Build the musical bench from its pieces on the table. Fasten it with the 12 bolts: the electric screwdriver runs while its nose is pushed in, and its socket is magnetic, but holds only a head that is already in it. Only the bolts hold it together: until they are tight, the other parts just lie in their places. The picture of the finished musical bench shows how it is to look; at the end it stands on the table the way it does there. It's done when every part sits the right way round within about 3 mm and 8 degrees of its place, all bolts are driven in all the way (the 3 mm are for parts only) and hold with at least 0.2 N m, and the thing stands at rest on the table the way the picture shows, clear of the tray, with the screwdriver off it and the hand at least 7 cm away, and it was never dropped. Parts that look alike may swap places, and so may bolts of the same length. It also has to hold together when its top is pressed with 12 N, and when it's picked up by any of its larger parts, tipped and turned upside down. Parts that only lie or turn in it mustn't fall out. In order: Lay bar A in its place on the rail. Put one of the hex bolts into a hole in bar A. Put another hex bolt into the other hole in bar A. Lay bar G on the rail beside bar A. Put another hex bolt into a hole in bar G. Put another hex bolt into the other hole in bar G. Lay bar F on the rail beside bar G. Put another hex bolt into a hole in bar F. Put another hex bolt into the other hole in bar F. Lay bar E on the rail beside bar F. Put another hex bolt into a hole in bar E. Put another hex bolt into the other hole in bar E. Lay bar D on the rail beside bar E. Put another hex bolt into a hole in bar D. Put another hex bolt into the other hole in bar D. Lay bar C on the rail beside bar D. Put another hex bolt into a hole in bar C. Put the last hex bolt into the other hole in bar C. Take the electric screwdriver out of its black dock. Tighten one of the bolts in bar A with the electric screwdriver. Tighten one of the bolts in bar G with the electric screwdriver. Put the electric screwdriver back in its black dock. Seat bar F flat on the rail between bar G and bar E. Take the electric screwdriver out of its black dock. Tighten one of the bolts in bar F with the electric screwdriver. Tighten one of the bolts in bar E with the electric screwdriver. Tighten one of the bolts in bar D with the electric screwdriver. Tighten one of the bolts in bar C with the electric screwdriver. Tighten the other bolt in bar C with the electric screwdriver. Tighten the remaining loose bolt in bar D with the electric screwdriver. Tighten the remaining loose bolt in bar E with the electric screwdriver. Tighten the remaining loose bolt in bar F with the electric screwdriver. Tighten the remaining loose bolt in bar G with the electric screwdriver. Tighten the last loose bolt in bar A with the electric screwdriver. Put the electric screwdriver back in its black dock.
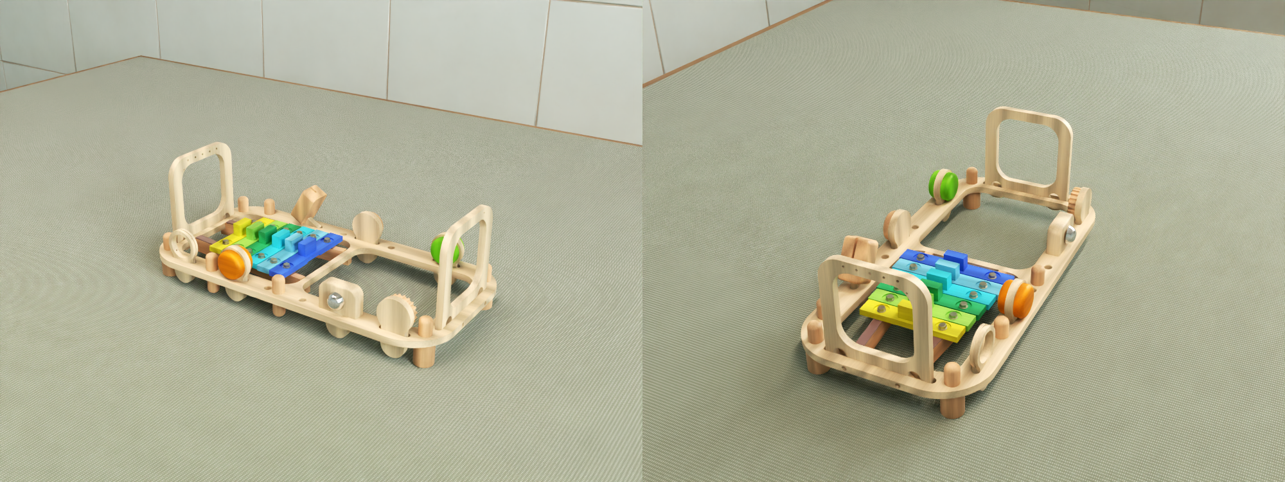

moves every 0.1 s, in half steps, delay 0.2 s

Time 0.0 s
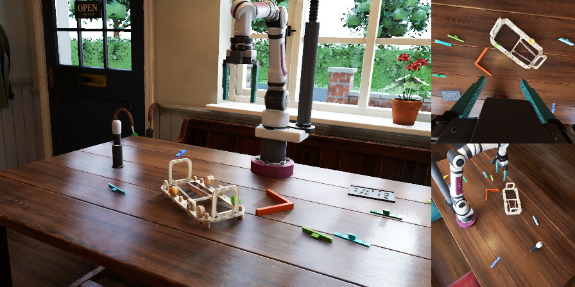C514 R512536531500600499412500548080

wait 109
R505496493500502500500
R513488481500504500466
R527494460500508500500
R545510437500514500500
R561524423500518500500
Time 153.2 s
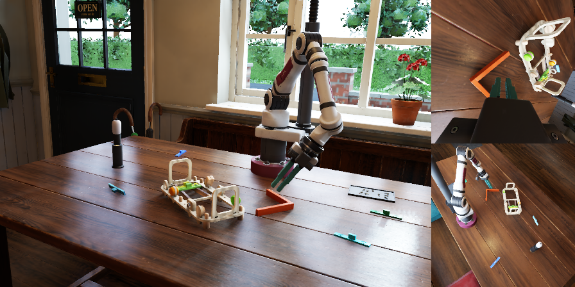C514 R543600518443582506418443509010

R546504497513466506500
R546504497513466506500
R547504499516466507500
R545506502514466508500
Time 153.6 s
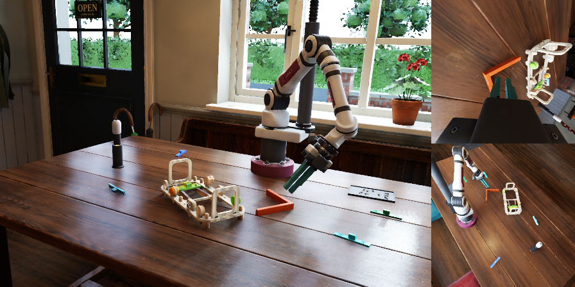C514 R553600517438579498423439480010

R545506502514466508500
R545504504514466508500
R548504505514466508500
R546504506512466510500
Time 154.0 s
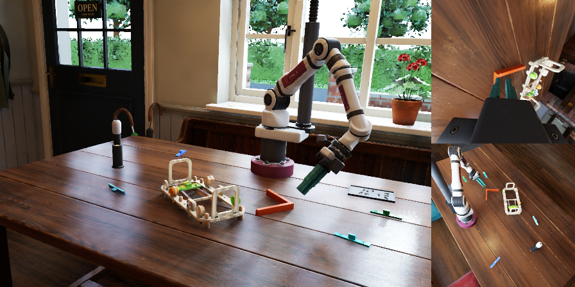C514 R563601518435575489435438455010

R546504506512466510500
R546504508512466510500
R547504510512466510500
R547506512512466512500
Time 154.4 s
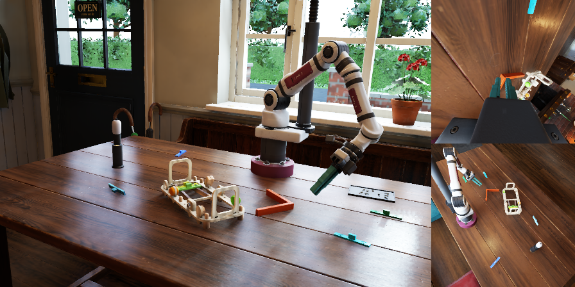C514 R572602519434572481452439438010

R547506513512466512500
R547504513512466512500
R548502515510466512500
R546502516510468512500
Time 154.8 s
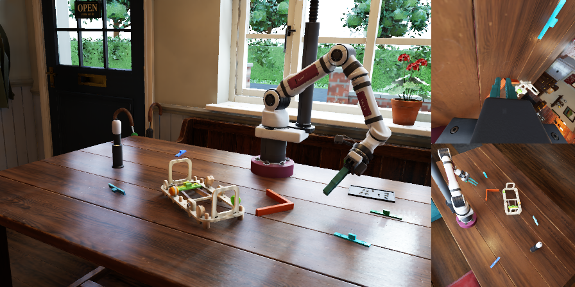C514 R583603522434568469478442422010

R544502516510468512500
R544504518511466514500
R544504520509466515500
R547504522509468515500
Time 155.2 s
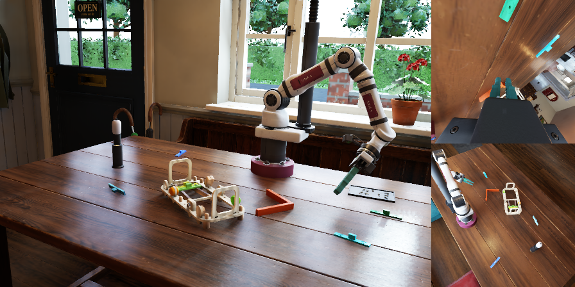C514 R592604525436565459500447415010

R547502522509468515500
R547502524509466515500
R546502526509466517500
R544502528507468517500
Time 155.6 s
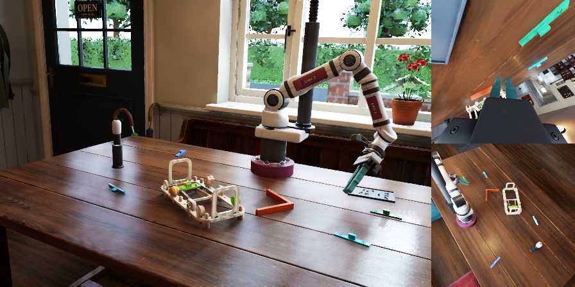C514 R603604530441560446530455416010

R544500528507468515500
R546502530505468517500
R546504530505468517500
R545506532505466517500
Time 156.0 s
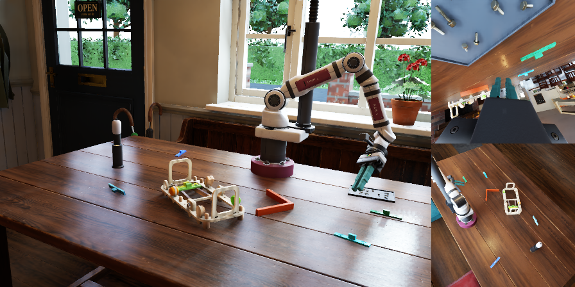C514 R611605536447557437552463423010

R543506535505466517500
R544504537504468520500
R542502537504468520500
R542500539503468518500
